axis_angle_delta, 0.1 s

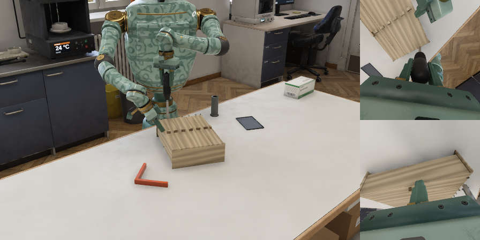R 568 -75 101, -4 51 -86, -100 -9 0, 0. L 439 -30 271, 0 0 -100, -58 -81 0, 35. Base. Camera 2092 -255 834, -90 16 -41, 17 99 0

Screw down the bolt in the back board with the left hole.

right position: -0.1 0.1 -0.4; rotation: -0.92 0.28 0.28 0.3; gripper: 0.0
left position: 0.2 0.2 0.0; rotation: -0.76 -0.65 0.04 0.1; gripper: 0.0
